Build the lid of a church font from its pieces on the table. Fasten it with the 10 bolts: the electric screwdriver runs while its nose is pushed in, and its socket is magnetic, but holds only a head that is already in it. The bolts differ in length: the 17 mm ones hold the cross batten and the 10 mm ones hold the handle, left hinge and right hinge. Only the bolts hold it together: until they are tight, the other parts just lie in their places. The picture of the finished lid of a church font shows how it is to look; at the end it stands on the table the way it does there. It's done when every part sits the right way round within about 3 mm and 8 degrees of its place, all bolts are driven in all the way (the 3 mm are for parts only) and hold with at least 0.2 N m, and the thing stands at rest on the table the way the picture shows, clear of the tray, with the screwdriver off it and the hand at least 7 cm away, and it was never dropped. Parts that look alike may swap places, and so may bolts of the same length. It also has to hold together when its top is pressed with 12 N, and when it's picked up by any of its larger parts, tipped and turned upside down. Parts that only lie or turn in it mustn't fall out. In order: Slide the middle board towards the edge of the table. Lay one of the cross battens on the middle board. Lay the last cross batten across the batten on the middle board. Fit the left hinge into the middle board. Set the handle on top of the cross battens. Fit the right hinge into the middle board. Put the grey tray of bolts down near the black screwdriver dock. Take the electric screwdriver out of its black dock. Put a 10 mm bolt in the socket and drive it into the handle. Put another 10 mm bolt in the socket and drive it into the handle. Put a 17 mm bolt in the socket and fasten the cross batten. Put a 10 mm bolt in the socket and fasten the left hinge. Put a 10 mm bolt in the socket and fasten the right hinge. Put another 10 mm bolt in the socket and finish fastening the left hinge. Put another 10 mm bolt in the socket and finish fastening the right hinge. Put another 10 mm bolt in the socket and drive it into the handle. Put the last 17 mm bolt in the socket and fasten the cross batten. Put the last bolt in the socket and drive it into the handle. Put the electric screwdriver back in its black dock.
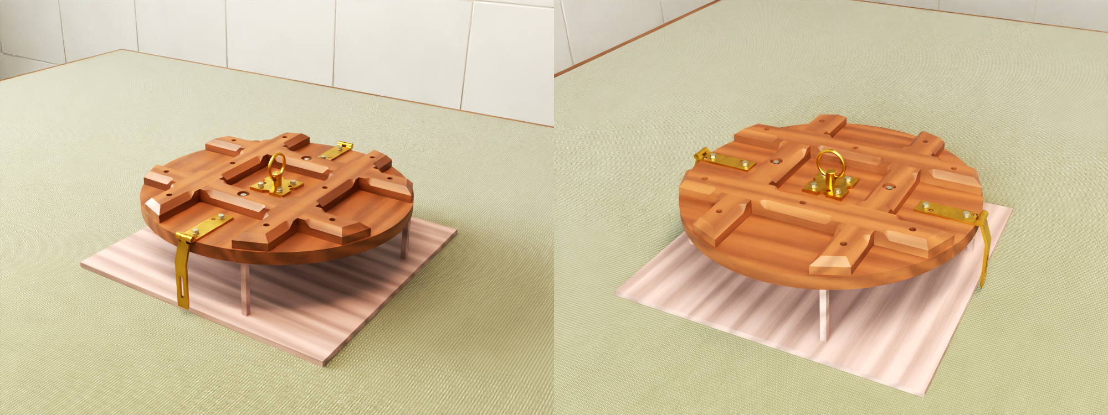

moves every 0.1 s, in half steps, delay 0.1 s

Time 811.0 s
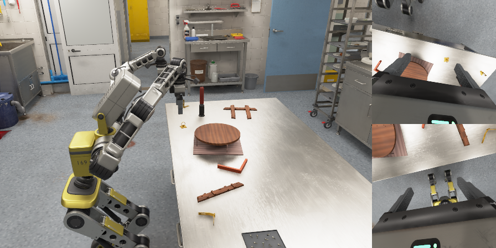C525 R489639595500600500511500401110e453619542 L460645698500600500489500599110e397624688

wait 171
E507499
E528494
E561488
E593482
E615478
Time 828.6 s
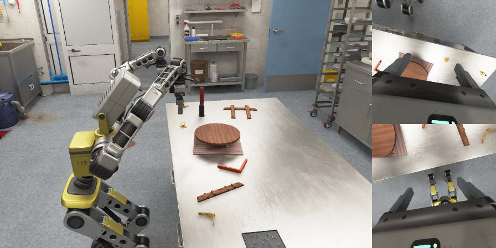C525 R489639595500600500511500401110e453619542 L460645698500600500489500599110e397624688

E619477
E606479
E575485
hold
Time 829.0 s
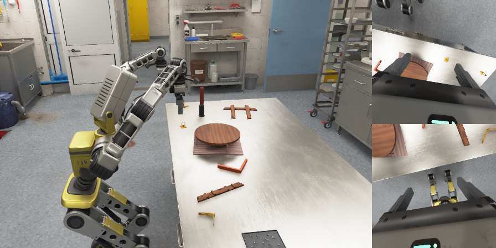C525 R489639595500600500511500401110e453619542 L460645698500600500489500599110e397624688

hold
hold
hold
hold
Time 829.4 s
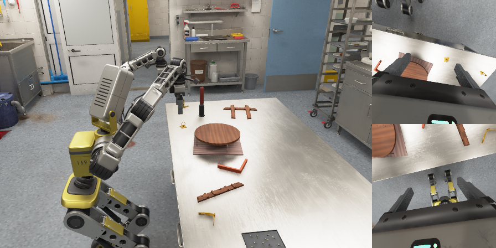C525 R489639595500600500511500401110e453619542 L460645698500600500489500599110e397624688

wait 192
R500498500 L500498500
R500490500e500490500 L500490500e500490500
R500478500e500478500 L500478500e500478500
R500468500e502466499 L500468500e498466501
R500460500e502458499 L500460500e498458501
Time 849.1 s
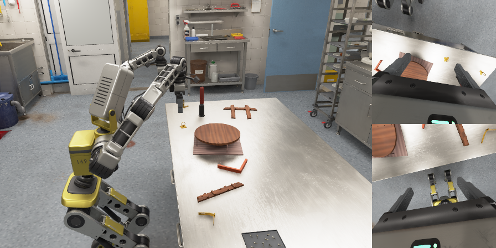C525 R489637595500600500511500401110e453616543 L460643698500600500489500599110e397622688

R500452500e500450497 L500452500e498450501
R500444500e499442498 L500444500e498444501
R500438500e502434499 L500438500e500436503
R501432502e505426496 L500432500e498428504
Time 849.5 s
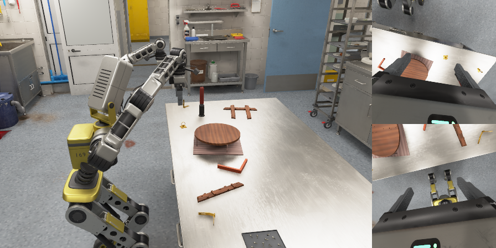C525 R489626595500600501511501401110e453607543 L460633698500600500489500599110e397612688

R501428502e508414494 L500430500e495422509
R501424502e514406489 L500428500e492414516
R502424503e522398485 L500426500e490410523
R504424505e528392483 L502426499e491408533
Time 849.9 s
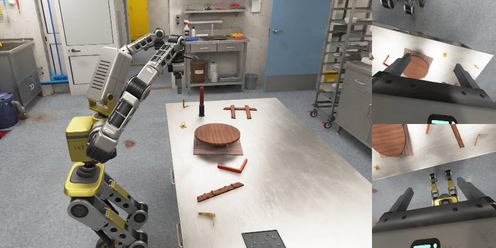C525 R489612594502600503512503401110e450595544 L460618698501600500489500599110e399598684

R503424508e535386483 L503428500e488408543
R505410506e538372483 L503430500e486404560
R504382505e538344483 L503432500e482396583
R503362508e536324481 L501428502e476384596
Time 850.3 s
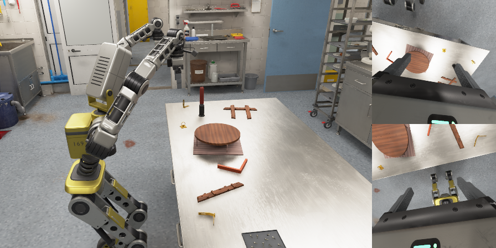C525 R489607594503600504512504401110e449591545 L460605698505600501489499599110e400589676

R503346508e536308481 L502412503e478368597
R504334505e536296481 L503398500e478356597
R504326505e536288481 L503392500e478350597
R504324505e536286481 L503390500e478346597
Re536286481 Le478346597
Re536286481 Le478346597
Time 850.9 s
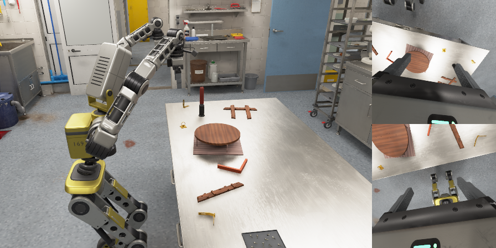C525 R489607594503600504512504401110e449591545 L460605698505600502489499599110e400589676

Re536286481 Le478346597
Re536286481 Le478346597
Re536286481 Le478346597
Re536286481 Le478346597
Re536286481 Le478346597
Re536286481 Le478346597
Re536286481 Le478346597
Re536286481 Le478346597 E499500
Re536286481 Le478346597 E485502
Re536286481 Le478346597 E460504
Re536286481 Le478346596 E437507
Re536286481 Le476346596 E431507
Re536286482 Le476346597 E448505
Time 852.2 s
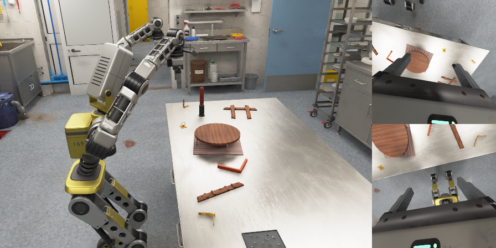C525 R489607594503600504512504401110e449591545 L460605698505600502489499599110e400589676

R503324505e536286481 Le477346597
Re536286481 Le477346597
Re537286482 Le478346596
Re537286481 Le477346595
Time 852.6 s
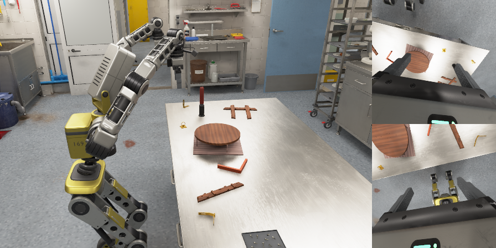C525 R489607594503600504512504401110e449591545 L460605698505600502489499599110e400589676

Re537286481 Le477346595
Re537286481 Le476346597
Re537286481 Le476346597
Re537286481 Le476346597
Re537286481 Le476346597
Re537286481 Le476346597
Re537286481 Le476346597
Re537286481 Le476346597
Re537286481 Le476346597
Re537286481 Le476346597
Re537286481 Le476346597
Re537286481 Le476346597
Re537286481 Le476346597
Re537286481 Le476346597
Re537286481 Le476346597
Re537286481 Le476346597
Re537286481 Le476346597
Re537286481 Le476346597
Re537286481 Le476346597
Re537286481 Le476346597
Re537286481 Le476348597
Re537286481 L504396501498506511500e474350600
Re537286481 L508404498502516508495e469356604
Re537286481 L515420496507534504500e460362610
Re537286481 L522438493513556499495e446366613
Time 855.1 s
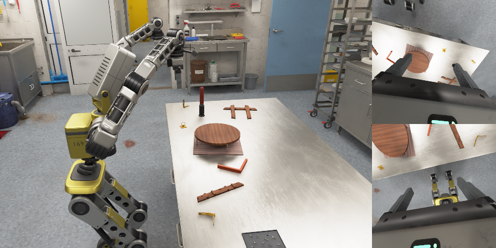C525 R489607594503600504512504401110e449591545 L460604698506600502491498600105e400589676

Re537286481 L522494488511556505500e434388636
Re537286481 L527540496511552505496e423408655
Re537286481 L527544496512554496500e420414649
Re537286481 L525540488513554494496e426420643
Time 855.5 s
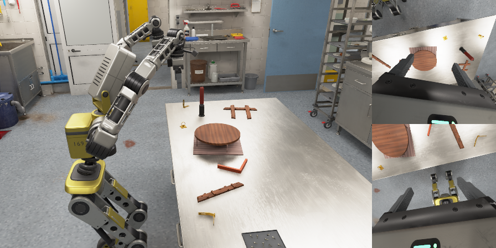C525 R489607594503600504512504401110e449591545 L464604696516598510533485593096e399591679

Re537286481 L525542488514554493500e439432642
Re537286481 L526544491514554490495e447446640
Re537286481 L523544491514554490500e454458638
Re537286481 L519542489516552491496e465470633
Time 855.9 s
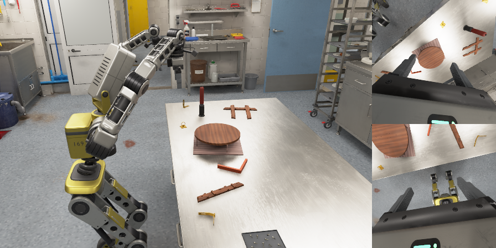C525 R489607594503600504512504401110e449591545 L469613694529595512565471570087e392597686

Re537286481 L519542489518552491500e474478626
Re537286481 L519542489524550489496e479488618
Re537286481 L519542489527548489500e486496611
Re537286481 L519542489531546489496e498508604
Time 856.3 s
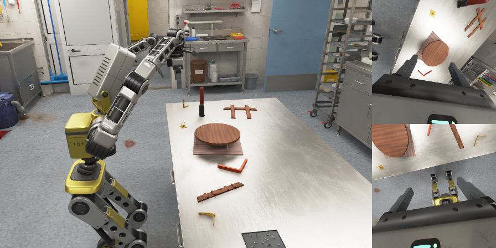C525 R489607594503600504512504401110e449591545 L473622691541590514583457535079e389607694

Re537286481 L518544491533546491500e512536597
Re537286481 L518544491532546488495e533580587
Re537286481 L518546491532546488500e546610564
Re537286481 L519546493532546488496e538610533
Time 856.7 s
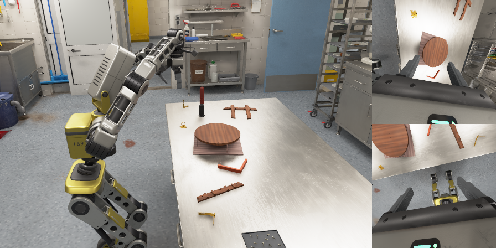C525 R489607594503600504512504401110e449591545 L478633689555581518583446488070e395629706

Re537286481 L518542491532544488500e517598504
Re537286481 L518538488532544488496e502590482
Re537286481 L519540486534546489500e491586463
Re537286481 L519542489535544490496e484586448
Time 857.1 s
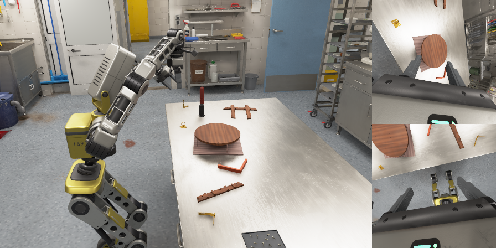C525 R489607594503600504512504401110e449591545 L482641687567572517570446453062e396642708

Re537286481 L519542489539540492500e482582437
Re537286481 L519542486543536493495e481582427
Re537286481 L521542487546532492500e479580419
Re537286481 L525542488548532493496e474572413
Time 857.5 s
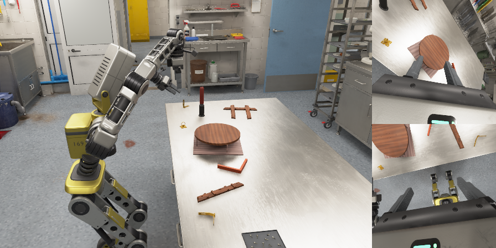C525 R489607594503600504512504401110e449591545 L485650685577562516548461421053e389650709

Re537286481 L527546484552532494500e464558406
Re537286481 L524546485550530493496e448536401
Re537286481 L519544486548528493500e439520400
Re537286481 L520540484548528493495e441510398
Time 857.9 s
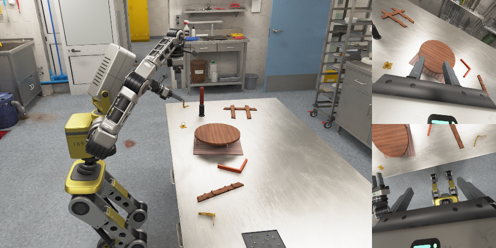C525 R489607594503600504512504401110e449591545 L490660683586549517524491403045e386660708

Re537286481 L520538484549528494500e444500400
Re537286481 L522540486549528494500e449474414
Re537286481 L520540484549524494500e461458426
Re537286481 L519542482549522494500e474466430
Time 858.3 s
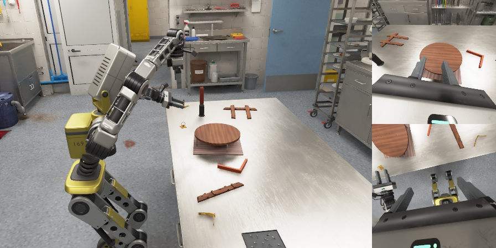C525 R489607594503600504512504401110e449591545 L493669680592537512503526403040e380659706

Re537286481 L518544483552518494500e483490428
Re537286481 L519544489555512493497e487508422
Re537286481 L521542487556510492507e491512420
Re537286481 L522542488556510492500e488518410
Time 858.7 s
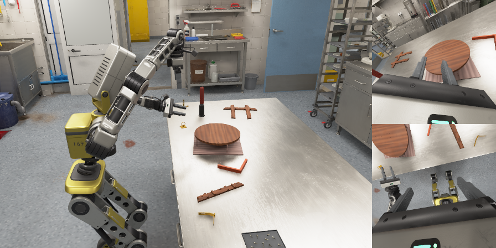C525 R489607594503600504512504401110e449591545 L497679677596525512492565425037e382660707

Re537286481 L521544487556510492500e487516405
Re537286481 L520546484556510492500e483516392
Re537286481 L519548482556510492500e475518378
Re537286481 L519548482556508492500e473514364
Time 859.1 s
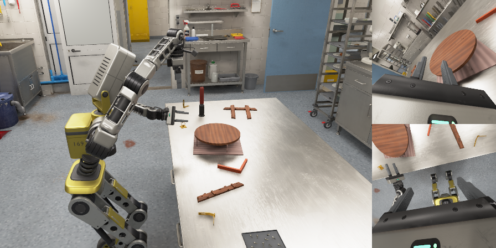C525 R489607594503600504512504401110e449591545 L500687675598515511492588454037e384668706

Re537286481 L518544483553508492500e472502354
Re537286481 L517540485550508493500e473484350
Re537286481 L513532487539506495500e478458356
Re537286481 L510520492525504495500e483436366
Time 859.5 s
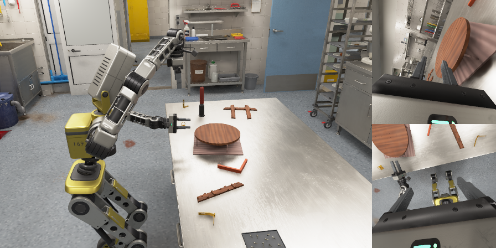C525 R489607594503600504512504401110e449591545 L503696672600505507495600492037e384684700

Re537286481 L508510496511502498500e483422374
Re537286481 Le484416376
Re537286481 Le483414378
Re537286481 Le483414378
Re537286481 Le483414378
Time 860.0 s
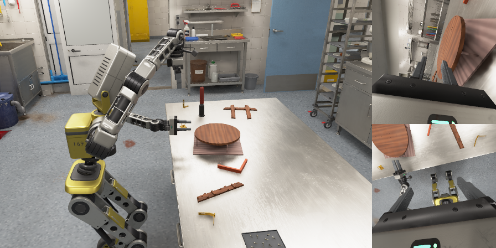C525 R489607594503600504512504401110e449591545 L504697671600503505497600499037e384686698

Re537286481 Le483414378
Re537286481 Le483414378
Re537286481 Le483414378
Re537286481 Le483414378
Re537286481 Le483414378
Re537286481 Le483414378
Re537286481 Le483414378
Re537286481 Le483414378
Re537286481 Le483414378
Re537286481 Le483414378
Re537286481 Le483414378
Re537286481 Le483414378
Re537286481 Le483414378
Re537286481 Le483414378
Re537286481 Le483414378
Re537286481 Le483414378
Re537286481 Le483414378
Re537286481 Le483414378
Re537286481 Le483414378
Re537286481 Le483414378
Re537286481 Le483414378
Re537286481 Le483414378
Re537286481 Le483414378
Re537286481 Le483414378
Re537286481 Le483414378
Re537286481 Le483414378
Re537286481 Le483414378
Re537286481 Le483414378
Re537286481 Le483414378
Re537286481 Le483414378
Re537286481 Le483414378
Re537286481 Le483414378
Re537286481 Le483414378
Re537286481 Le483414378
Re537286481 Le483414378
Re537286481 Le483414378
Re537286481 Le483414378
Re537286481 Le483414378
Re537286481 Le483414378
Re537286481 Le483414378
Re537286481 Le483414378
Re537286481 Le483414378
Re537286481 Le483414378
Re537286481 Le483414378
Re537286481 Le483414378
Re537286481 Le483414378
Re537286481 Le483414378
Re537286481 Le483414378
Re537286481 Le483414378
Re537286481 Le483414378
Re537286481 Le483414378
Re537286481 Le483414378
Re537286481 Le483414378
Re537286481 Le483414378
Re537286481 Le483414378
Re537286481 Le483414378
Re537286481 Le483414378
Re537286481 Le483414378
Re537286481 Le483414378
Re537286481 Le483414378
Re537286481 Le483414378
Re537286481 Le483414378
Re537286481 Le483414378
Re537286481 Le483414378
Re537286481 Le483414378
Re537286481 Le483414378
Re537286481 Le483414378
Re537286481 Le483414378
Re537286481 Le483414378
Re537286481 Le483414378
Re537286481 Le483414378
Re537286481 Le483414378
Re537286481 Le483414378
Re537286481 Le483414378
Re537286481 Le483414378
Re537286481 Le483414378
Re537286481 Le483414378
Re537286481 Le483414378
Re537286481 Le483414378
Re537286481 Le483414378
Re537286481 Le483414378
Re537286481 Le483414378
Re537286481 Le483414378
Re537286481 Le483414378
Re537286481 Le483414378
Re537286481 Le483414378
Re537286481 Le483414378
Re537286481 Le483414378
Re537286481 Le483414378
Re537286481 Le483414378
Re537286481 Le483414378
Re537286481 Le483414378
Re537286481 Le483414378
Re537286481 Le483414378
Re537286481 Le483414378
Re537286481 Le483414378
Re537286481 Le483414378
Re537286481 Le483414378
Re537286481 Le483414378
Re537286481 Le483414378
Re537286481 Le483414378
Re537286481 Le483414378
Re537286481 Le483414378
Re537286481 Le483414378
Re537286481 Le483414378
Re537286481 Le483414378
Re537286481 Le483414378
Re537286481 Le483414378
Re537286481 Le483414378
Re537286481 Le483414378
Re537286481 Le483414378
Re537286481 Le483414378
Re537286481 Le483414378
Re537286481 Le483414378
Re537286481 Le483414378
Re537286481 Le483414378
Re537286481 Le483414378
Re537286481 Le483414378
Re537286481 Le483414378
Re537286481 Le483414378
Re537286481 Le483414378
Re537286481 Le483414378
Re537286481 Le483414378
Re537286481 Le483414378
Re537286481 Le483414378
Re537286481 Le483414378
Re537286481 Le483414378
Re537286481 Le483414378
Re537286481 Le483414378
Re537286481 Le483414378
Re537286481 Le483414378
Re537286481 Le483414378
Re537286481 Le483414378
Re537286481 Le483414378
Re537286481 Le483414378
Re537286481 Le483414378
Re537286481 Le483414378
Re537286481 Le483414378
Re537286481 Le483414378
Re537286481 Le483414378
Re537286481 Le483414378
Re537286481 Le483414378
Re537286481 Le483414378
Re537286481 Le483414378
Re537286481 Le483414378
Re537286481 Le483414378
Re537286481 Le483414378
Re537286481 Le483414378
Re537286481 Le483414378
R504322505e537284481 L504502498e484414376
R504314505e537276481 Le485408375
R504306505e537266481 Le486400373
R504298505e537260481 Le487394371
R504294505e537256481 L504500498e489392372
Re537256481 Le490392371
Re537256481 Le490392371
Re537256481 Le490392371
Re537256481 Le490392371
Re537256481 Le490392371
Re537256481 Le490392371
Re537256481 Le490392371
Re537256481 Le490392371
Re537256481 Le490392371
Re537256481 Le490392371
Re537256481 Le490392371
Re537256481 Le490392371
Re537256481 Le490392371
Re537256481 Le490392371
Re537256481 Le490392371
Re537256481 Le490392371
Re537256481 Le490392371
Re537256481 Le490392371
Re537256481 Le490392371
Re537256481 Le490392371
Re537256481 Le490392371
Re537256481 Le490392371
Re537256481 Le490392371
Re537256481 Le490392371
Re537256481 Le490392371
Re537256481 Le490392371
Re537256481 Le490392371
Re537256481 Le490392371
Re537256481 Le490392371
Re537256481 Le489392372
R504296505e537258481 Le487394371
R504302505e537264481 Le487398371
R504310505e537270481 Le486404373
R504320505e537280481 L504498498e482410375
R504332505e537292481 Le482420380
R504346505e537306481 Le481428384
R504360505e537322481 Le480436393
R504378505e537338481 Le480442403
R504396505e537356481 Le484448415
R504414505e537376481 Le485454428
R504434505e537394481 Le488456442
R504452505e537414481 L503500499e492460454
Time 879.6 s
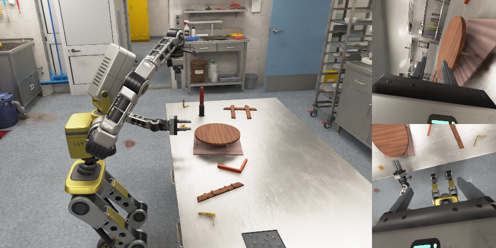C525 R489607594503600504512504401110e449591545 L504697671600503505497600499037e384687698

R504470505e537432481 Le494466465
R504488505e537448481 Le496472473
R503518507e538476479 Le498482484
R506538506e525506483 Le503494499
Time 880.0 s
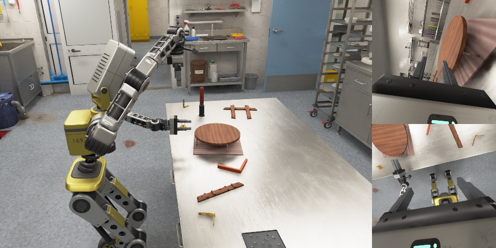C525 R489606594501600501512501401110e450588544 L504697671600503506497600499037e384684697

R502532501e506526494
R498526499e498532503
R498518499e498524503 L500498500
R500514500
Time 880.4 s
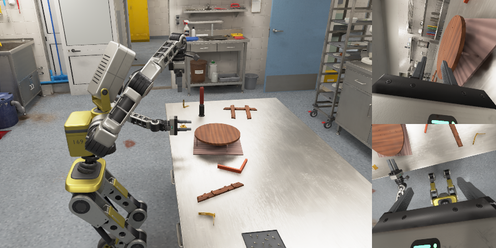C525 R489613595500600500511500401110e453591542 L504697671600503506497600499037e385684699

R500510500e500510500
hold
R500502500
hold
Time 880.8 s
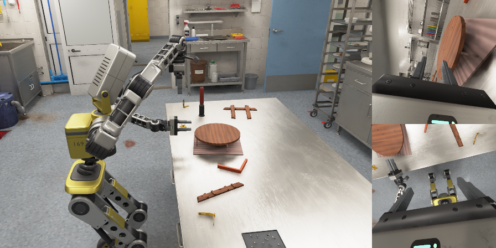C525 R489614595500600500511500401110e453594542 L505697671600503506497600499037e386685700

hold
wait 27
Re502492494
R500502500e504484486 L500502500
Re505478482
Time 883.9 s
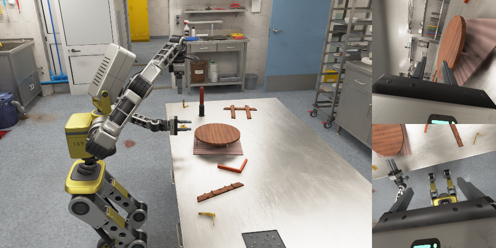C525 R489614595500600500512500401110e453593542 L505697671600503506497600499037e386684700

Re506474480
Re509470479 Le492496483
Re510466478 Le492494480
Re510464478 Le491492477
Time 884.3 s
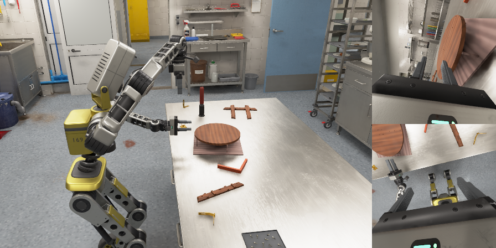C525 R489615595500600500511500401110e455588538 L505697671600503506497600499037e384684697

Re510462478 Le491492474
Re511462481 Le492492473
Re509462482 Le491490470
Re510464485 Le493490471
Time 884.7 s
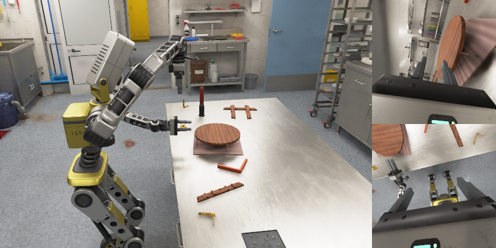C525 R489615595500600500511500401110e457580533 L505698671600503506497600499037e383682691

Re509466487 Le493490471
Re508470488 Le496488473
R500498500e508472491 Le497488476
Re507476493 L500498500
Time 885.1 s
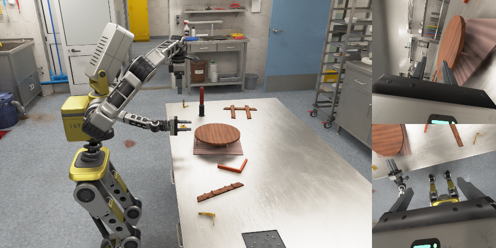C525 R489615595500600500511500401110e459572531 L504698671600503506497600499037e381680685

hold
Re502486497 Le502490494
R500498500
hold
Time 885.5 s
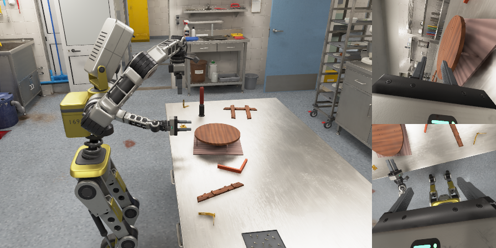C525 R489615595500600500511500401110e460568529 L504698671600503506497600499037e381678682

hold
hold
hold
hold
hold
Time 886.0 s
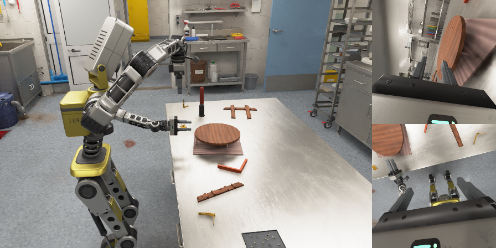C525 R489614595500600500511500401110e460568529 L504697671600503506497600499037e381677682

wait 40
R504502493501498498500 L500506500
R512504482503494495500 L499518502500498500500
R524508461509488489500 L500536500502496501500
R537512438516482484500 L499556497502492501500
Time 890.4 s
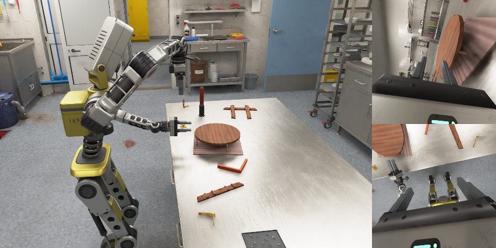C525 R491615592503600502515502401110e460568527 L504700671600503507497600499037e381678681

R546514420519476479500e499512386 L498558499502492501500
R551514409520474477500 L498546499
R551512409518472476500 L499526502500498500500
R551512409518472476500e482546387 L500512500
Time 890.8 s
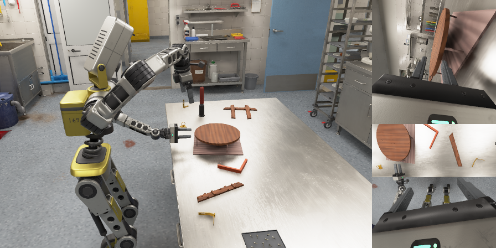C525 R501618575516597518533512406110e460571504 L504711671599504511496600500037e384680678

R551510412518474476500
R550510413518474473500
R551514412514476471500
R551516409513478470500e463564418
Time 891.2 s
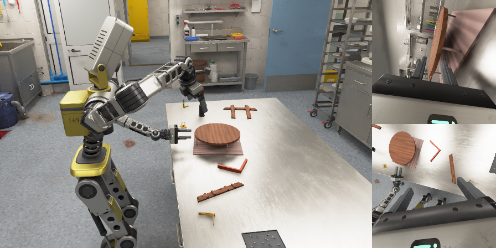C525 R512620556529589535554515417110e456583481 L504711671599504511496600500037e384681678

R553514410514478468500
R553512413514478468500
R550510413512478467500
R547508416511480469500
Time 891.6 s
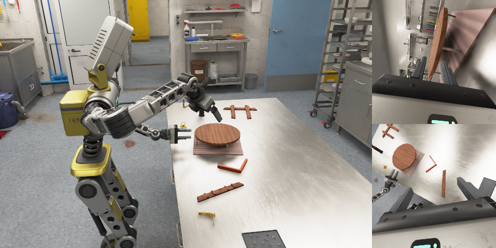C525 R524623536541576550570509429110e448597465 L504711671599504511496600500037e385681678

R539506430511484473500
R528506451508488481500e483520486
R516504472502492489500
hold
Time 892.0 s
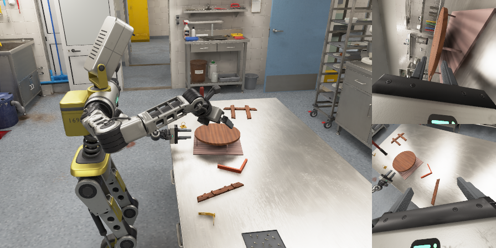C525 R531625522548564560578500438110e442607459 L504711671599504511496600500037e384681678

R501500498500500500500
hold
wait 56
L502502501
L506504502
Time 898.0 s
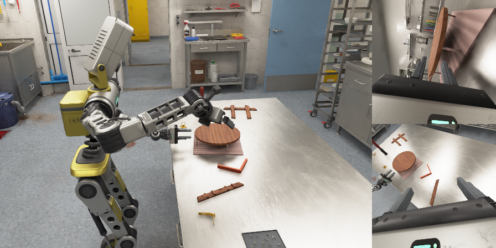C525 R531625522548564560578500438110e442607459 L504711671599504511496600500037e384681678

L515506503
L527510503499498502500
L533510505
L533510505
